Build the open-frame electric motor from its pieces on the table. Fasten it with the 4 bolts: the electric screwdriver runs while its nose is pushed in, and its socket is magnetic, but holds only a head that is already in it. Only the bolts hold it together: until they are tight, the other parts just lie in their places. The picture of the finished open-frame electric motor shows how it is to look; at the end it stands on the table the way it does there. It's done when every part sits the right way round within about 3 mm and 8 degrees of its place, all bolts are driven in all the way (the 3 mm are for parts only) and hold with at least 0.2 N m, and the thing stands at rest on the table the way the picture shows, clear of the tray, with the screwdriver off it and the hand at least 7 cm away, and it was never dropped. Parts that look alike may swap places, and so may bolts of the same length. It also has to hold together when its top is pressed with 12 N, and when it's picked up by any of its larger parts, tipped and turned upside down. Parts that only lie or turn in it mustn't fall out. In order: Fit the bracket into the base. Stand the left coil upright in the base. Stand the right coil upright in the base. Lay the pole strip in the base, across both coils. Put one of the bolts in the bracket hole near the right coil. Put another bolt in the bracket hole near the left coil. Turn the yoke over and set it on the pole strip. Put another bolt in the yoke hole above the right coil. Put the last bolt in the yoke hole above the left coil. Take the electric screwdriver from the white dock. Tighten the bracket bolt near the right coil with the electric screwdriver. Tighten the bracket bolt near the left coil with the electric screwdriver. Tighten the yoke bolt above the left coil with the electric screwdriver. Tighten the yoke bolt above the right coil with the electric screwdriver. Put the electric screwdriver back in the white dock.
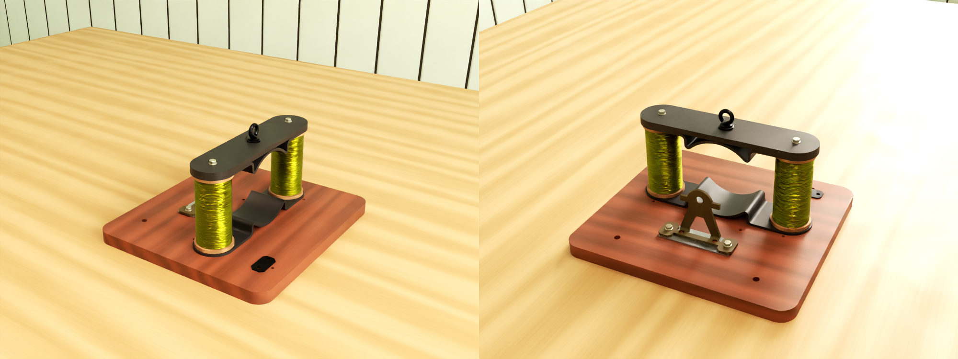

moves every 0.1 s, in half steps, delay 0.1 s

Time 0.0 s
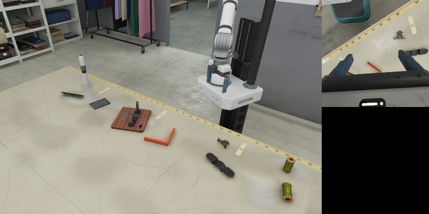C534 R573649513500600499547500412110e597548593

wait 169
R501502498
R504510493498500506500
R507522485494500511494
R512540473490500518500
R516556461488502524482
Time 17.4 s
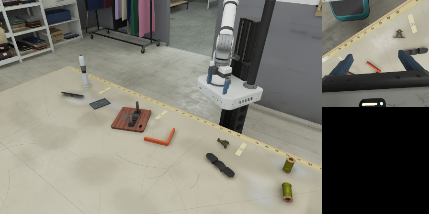C534 R573651511496600497547500412109e597548592

R520564454486502530500
R521566452483502533479
R521566455483500533500
R522568454483500533477
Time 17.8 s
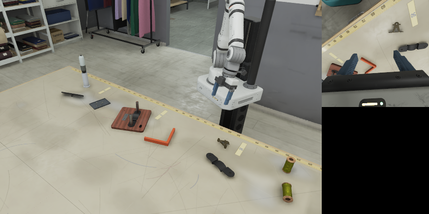C534 R577662503479597490546500411086e598550582

R521568455482502532500
R521566455482502532487
R518564456482500532500
R520566454483500533500
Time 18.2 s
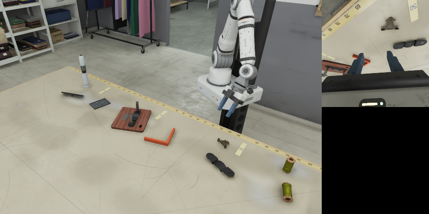C534 R582678493455586478545500411052e604555565

R520566454482500532500
R521564455483500530500
R516556464487500523500
R513548475490502518500
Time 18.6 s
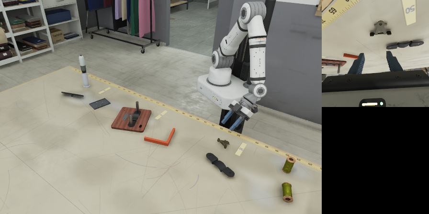C534 R587692484437571468545500411052e614568545

R507532488
R504520495
R500508500
hold
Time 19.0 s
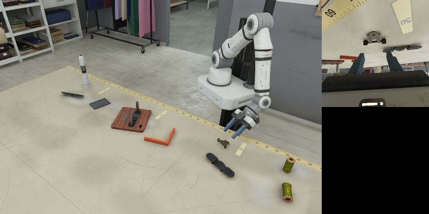C534 R589699480432565466544499410052e619577537

hold
hold
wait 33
R500502500
R498514499
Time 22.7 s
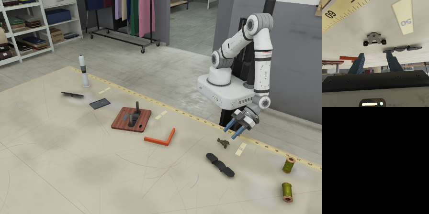C534 R589700480432565466544499410052e619577537

R497528497
R494542498
R493548499499502502500
R496542499
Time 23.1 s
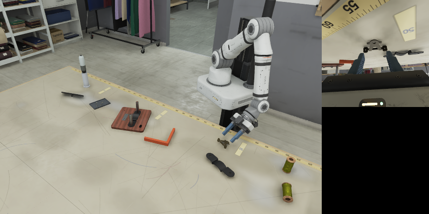C534 R588706480432565466544499410052e619581533

R498528499
R500514500
R499508502
R500504500
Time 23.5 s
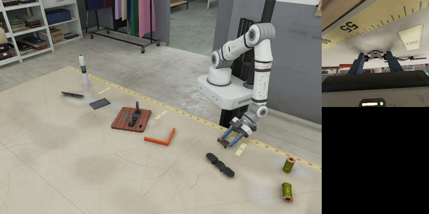C534 R587712480431564466543499410052e620586528

hold
R500504500501500498460
R500504500501500498460
R500504500500500497460
R500504500501500498460
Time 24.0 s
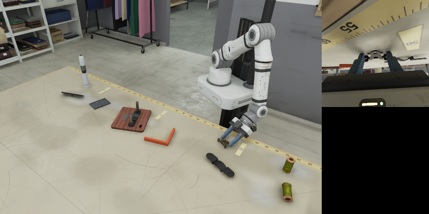C534 R588712480431564467543500410048e620586528

R501504498501500498460
hold
R500504497
hold
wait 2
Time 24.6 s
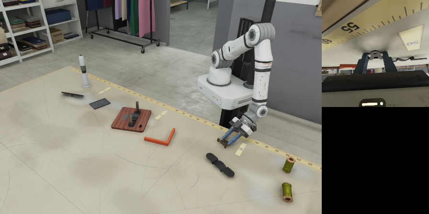C534 R587712480431564467543500410035e620586528

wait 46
R500500500
R500494500
R494482501506496499500
R484468500514490501500
R467462502529480503500
